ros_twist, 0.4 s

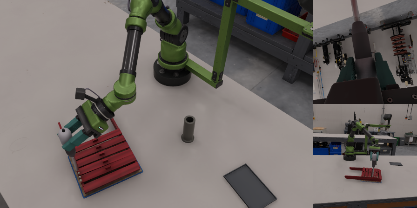R 591 172 208, 85 -21 -49, 25 97 1, 38. Camera 744 731 910, -45 -51 -73, -75 67 0

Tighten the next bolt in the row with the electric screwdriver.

twist: {linear: {x: -0.001, y: 0.001, z: 0.014}, angular: {x: 0.00, y: 0.00, z: 0.00}}
gripper: {position: 0.001}
